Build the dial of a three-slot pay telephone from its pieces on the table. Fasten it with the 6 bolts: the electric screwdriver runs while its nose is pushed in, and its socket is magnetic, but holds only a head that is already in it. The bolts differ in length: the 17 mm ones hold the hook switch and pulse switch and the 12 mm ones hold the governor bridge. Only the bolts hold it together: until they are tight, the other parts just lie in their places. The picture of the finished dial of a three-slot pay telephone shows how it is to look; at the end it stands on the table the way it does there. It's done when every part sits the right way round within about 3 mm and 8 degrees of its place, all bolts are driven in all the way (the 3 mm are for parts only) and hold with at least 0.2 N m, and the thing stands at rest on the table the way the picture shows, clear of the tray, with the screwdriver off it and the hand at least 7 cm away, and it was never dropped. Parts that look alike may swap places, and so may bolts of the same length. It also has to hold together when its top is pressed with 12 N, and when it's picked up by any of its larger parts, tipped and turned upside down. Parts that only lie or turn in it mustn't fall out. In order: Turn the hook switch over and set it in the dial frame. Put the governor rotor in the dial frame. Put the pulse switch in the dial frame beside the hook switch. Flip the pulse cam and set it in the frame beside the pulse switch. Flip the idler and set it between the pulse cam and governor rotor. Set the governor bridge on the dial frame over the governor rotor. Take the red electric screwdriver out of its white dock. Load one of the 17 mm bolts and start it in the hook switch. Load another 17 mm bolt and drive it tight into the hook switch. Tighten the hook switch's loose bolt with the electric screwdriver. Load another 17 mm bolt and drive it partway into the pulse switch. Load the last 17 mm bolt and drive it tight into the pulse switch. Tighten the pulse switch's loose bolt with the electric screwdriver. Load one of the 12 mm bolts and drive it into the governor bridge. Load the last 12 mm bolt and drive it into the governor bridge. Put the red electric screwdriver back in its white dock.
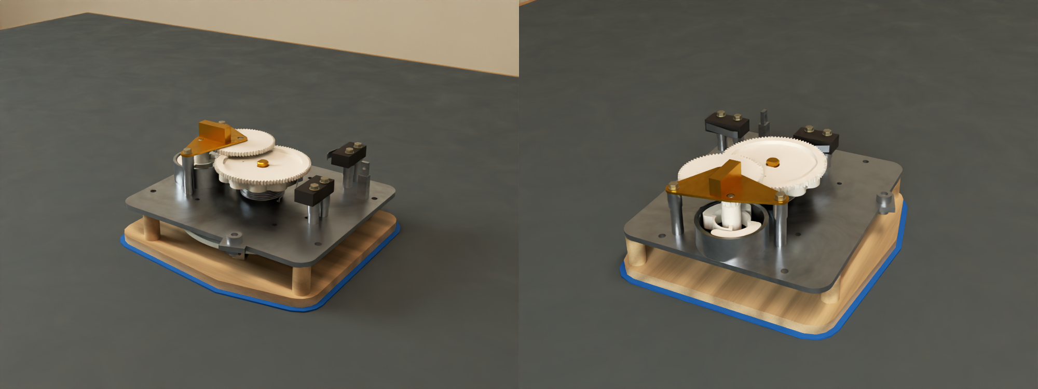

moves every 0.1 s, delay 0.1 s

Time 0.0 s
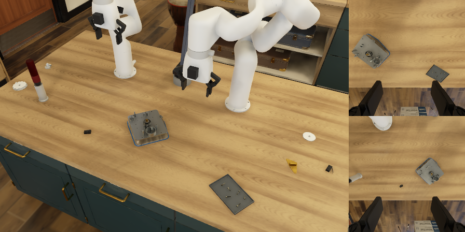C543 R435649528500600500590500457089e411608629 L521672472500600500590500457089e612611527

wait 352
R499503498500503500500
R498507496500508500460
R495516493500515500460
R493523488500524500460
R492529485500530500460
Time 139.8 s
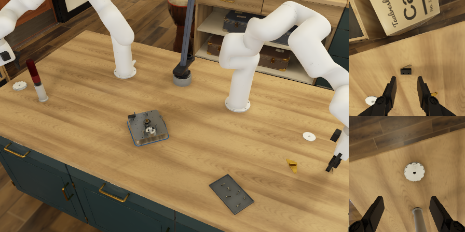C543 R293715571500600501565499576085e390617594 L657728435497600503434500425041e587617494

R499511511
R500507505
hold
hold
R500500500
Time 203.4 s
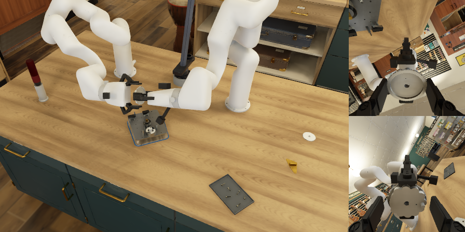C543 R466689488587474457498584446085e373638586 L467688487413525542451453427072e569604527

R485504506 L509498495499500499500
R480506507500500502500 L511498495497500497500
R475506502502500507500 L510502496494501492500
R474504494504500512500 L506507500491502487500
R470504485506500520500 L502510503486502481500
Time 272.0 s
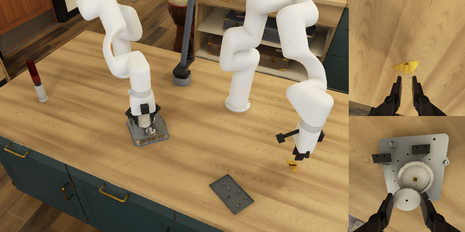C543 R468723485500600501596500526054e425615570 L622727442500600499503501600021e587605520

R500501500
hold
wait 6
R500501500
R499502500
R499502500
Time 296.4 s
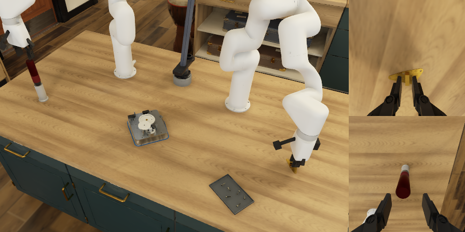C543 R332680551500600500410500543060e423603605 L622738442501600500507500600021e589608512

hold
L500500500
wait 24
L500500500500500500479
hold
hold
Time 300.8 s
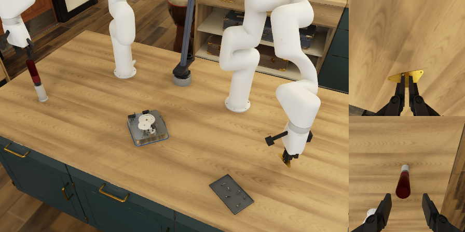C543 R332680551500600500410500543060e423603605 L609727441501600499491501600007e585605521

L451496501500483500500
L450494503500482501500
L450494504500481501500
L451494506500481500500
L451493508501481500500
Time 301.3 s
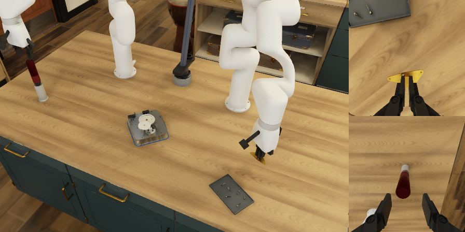C543 R332680551500600500410500543060e423603605 L582725442501600499457501590007e581603528

L450492508500480501500
L451494508500480501500
L452495508500481500500
L452494507500481500500
L452494508500481501500
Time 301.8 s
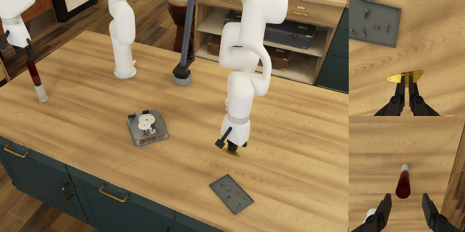C543 R332680551500600500410500543060e423603605 L554721447501600499427501568007e578603532

L452495509500481501500
L451495510500481500500
L453495511501481500500
L453496515501481501500
L453495518500482501500
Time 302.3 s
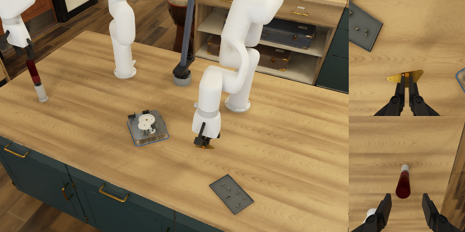C543 R332680551500600500410500543060e423603605 L528718453501600500407500538007e575603531

L454495521500482500500
L455494520500483500500
L454494520500484500500
L455494520500484500500
L456494521500484500500
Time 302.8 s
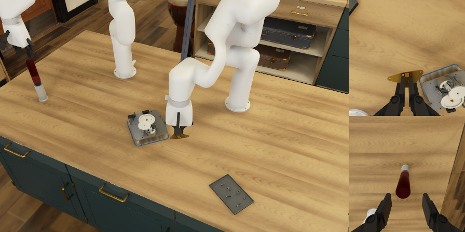C543 R332680551500600500410500543060e423603605 L503715464501600501400501506007e571604528

L456495522500484501500
L456495525500485501500
L460496525500485500500
L464498524500487500500
L471502521500490500500
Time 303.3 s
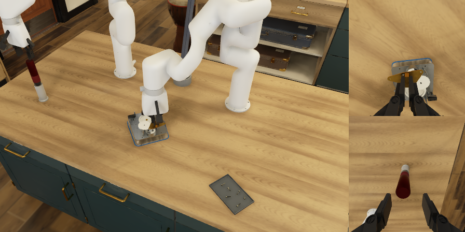C543 R332680551500600500410500543060e423603605 L479713477500600501403500476007e564606523

L481509514500493500500
L490514508500496500500
L497513502
L499509501
L500505501
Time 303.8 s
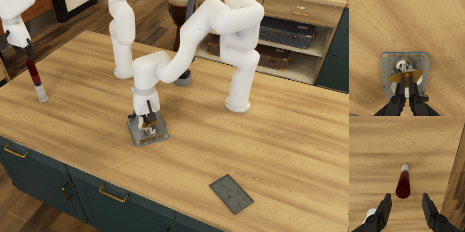C543 R332680551500600500410500543060e423603605 L472718483500600501405500467007e559608519

hold
hold
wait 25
L500501500
L500503500
L500505500501500500500
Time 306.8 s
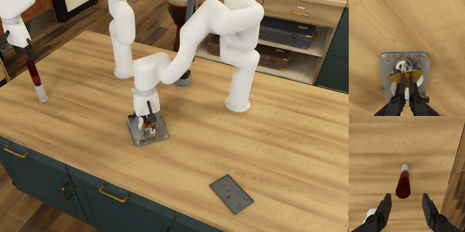C543 R332680551500600500410500543060e423603605 L472719483500600501405500467007e559608519

L500505500
L500503500
L500502501
hold
hold
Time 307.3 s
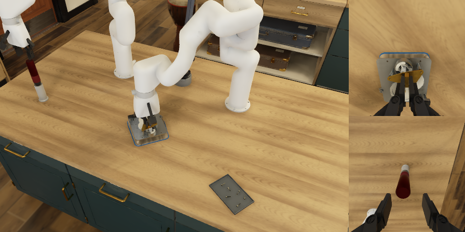C543 R332680551500600500410500543060e423603605 L472721483500600501405500467007e558609517

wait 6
L500501500
L500502500
L500502500
L500502500
L500502500
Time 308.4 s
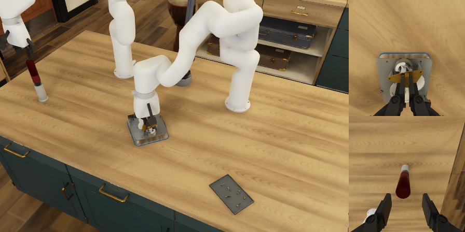C543 R332680551500600500410500543060e423603605 L472722483500600501405500467007e558609517

L500502500
L500500500
hold
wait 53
L500501501
L499502501
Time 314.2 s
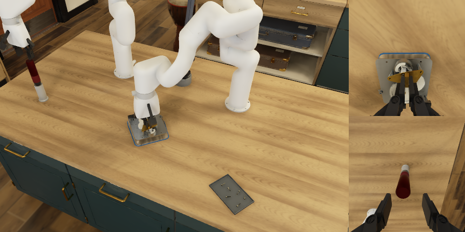C543 R332680551500600500410500543060e423603605 L472722483500600501405500467007e558609517

L499503501
hold
L500502501
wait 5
L500502502
hold
L499502502
hold
L500502501
hold
hold
hold
hold
Le496500506
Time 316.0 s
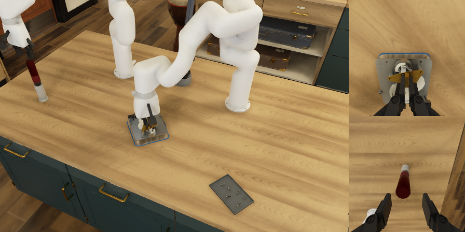C543 R332680551500600500410500543060e423603605 L472722483500600501406500467007e558609517

hold
hold
hold
L500502501501500500514
L500502501501500500509
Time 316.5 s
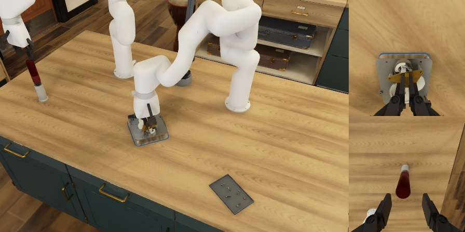C543 R332680551500600500410500543060e423603605 L472722483500600501406500467007e557609519

hold
hold
hold
hold
hold
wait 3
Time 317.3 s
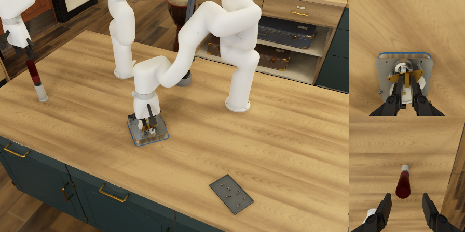C543 R332680551500600500410500543060e423603605 L472723483500600502406501467016e556609518

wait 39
L500498500
L500494500
L499488500
L500484500
L502479499
L507479496
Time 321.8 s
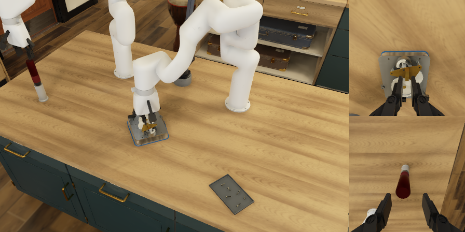C543 R332680551500600500410500543060e423603605 L472717483500600502405501467016e558608520

L516483491
L528490485500500500494
L537495478
L541499475
L543501472500500499504
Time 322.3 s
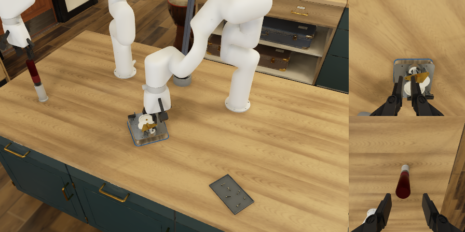C543 R332680551500600500410500543060e423603605 L486711476500600501405500468011e566605527

L541502472500500499514
L542502472
L543502469
L541502469
L539502470500500500492
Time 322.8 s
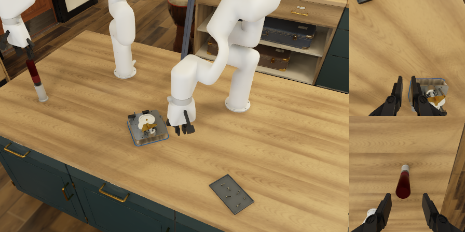C543 R332680551500600500410500543060e423603605 L509711459500600501405500467022e572603530

L539502469
L537501468
L537501465
L534500465
L534502464
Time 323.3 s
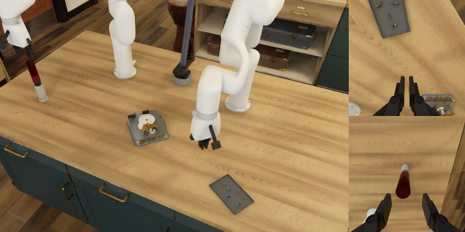C543 R332680551500600500410500543060e423603605 L530712441500600501405500467009e573604526

L535503462
L535504462499499500500
L533505464
L526509471
L515511481
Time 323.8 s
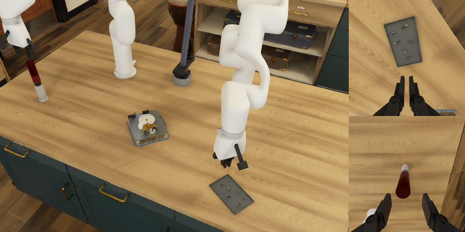C543 R332680551500600500410500543060e423603605 L548714421500600501406500466008e573607514

L507512491
L503509497
hold
hold
L500500500
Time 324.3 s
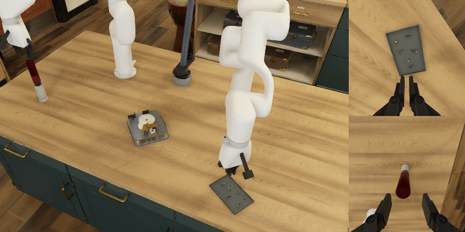C543 R332680551500600500410500543060e423603605 L551719417500600501406500467008e573609508

hold
hold
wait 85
R501502500
R502505499
R504511498
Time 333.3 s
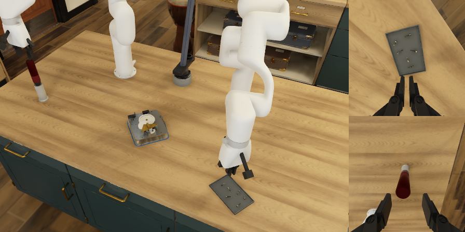C543 R332680551500600500410500543060e423603605 L551719417500600501406500467008e573609509

R506519498
R506525499500500501500
R503525499
R501523499
R500521500
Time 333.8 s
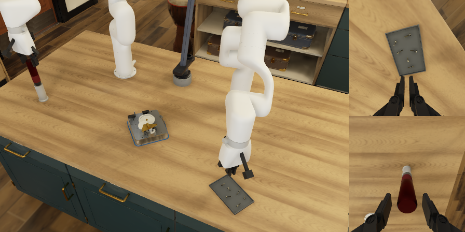C543 R334690550500600500410500543060e423603604 L551719417500600501406500467008e573609509

R499517500
R500510500
R501505500
R500502500
hold
